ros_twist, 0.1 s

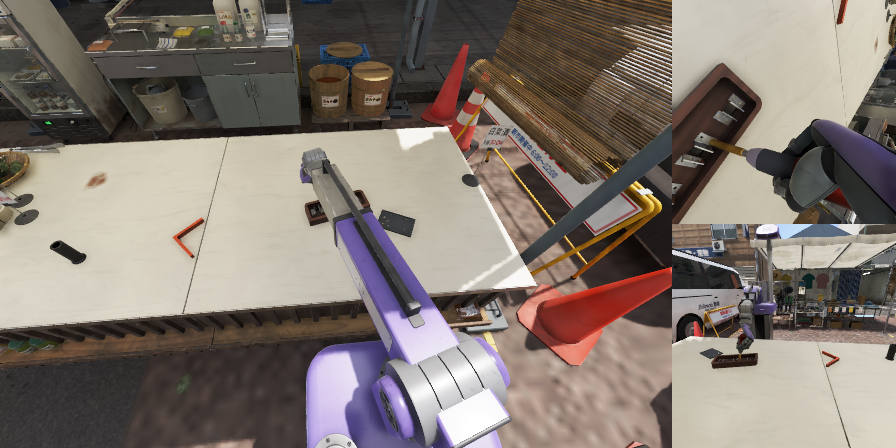R 811 166 895, 52 -52 -68, 22 85 -48, 7, tips 13 36 120, 21 61 123, 4 55 121, -12 54 120, -28 56 107. Base. Head -5 54. Camera 29 166 1653, 58 -5 -81, -9 -100 0

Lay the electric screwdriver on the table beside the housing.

twist: {linear: {x: 0.010, y: 0.014, z: -0.002}, angular: {x: -0.13, y: 0.05, z: 0.06}}
gripper: {position: 0.001}
thumb: {thumb_x: 0.000, thumb_y: 0.000, thumb_z: 0.000}
index: {index_x: 0.000, index_y: 0.000, index_z: 0.000}
middle: {middle_x: 0.000, middle_y: 0.000, middle_z: 0.000}
ring: {ring_x: 0.000, ring_y: 0.000, ring_z: 0.000}
little: {little_x: 0.000, little_y: 0.000, little_z: 0.000}
cmd_vel: {linear: {x: 0.000, y: 0.000}, angular: {z: 0.00}}
head: {pan: 0.00, tilt: 0.00}
